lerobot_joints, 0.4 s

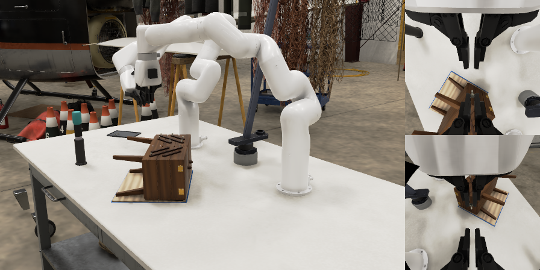R joints 1 -39 -35 153 30 82 63, 308 -314 256, 8 81 -58, 99 -11 -2, 8. L joints 73 30 -11 68 6 83 148, 314 -232 282, 0 0 -100, -100 9 0, 6. Camera 1191 1366 635, -56 -78 -27, -81 58 -2
{"right_j1.pos": 1.1, "right_j2.pos": -38.6, "right_j3.pos": -35.2, "right_j4.pos": 152.6, "right_j5.pos": 29.6, "right_j6.pos": 82.4, "right_j7.pos": 63.1, "right_grip.pos": 9, "left_j1.pos": 72.9, "left_j2.pos": 30.1, "left_j3.pos": -11.0, "left_j4.pos": 67.6, "left_j5.pos": 5.6, "left_j6.pos": 82.9, "left_j7.pos": 147.5, "left_grip.pos": 7}

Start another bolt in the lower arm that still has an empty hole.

{"right_j1.pos": -2.5, "right_j2.pos": -23.7, "right_j3.pos": -40.4, "right_j4.pos": 139.6, "right_j5.pos": 25.2, "right_j6.pos": 88.5, "right_j7.pos": 75.4, "right_grip.pos": 10, "left_j1.pos": 71.7, "left_j2.pos": 21.5, "left_j3.pos": -12.0, "left_j4.pos": 80.6, "left_j5.pos": 4.5, "left_j6.pos": 78.5, "left_j7.pos": 144.5, "left_grip.pos": 0}
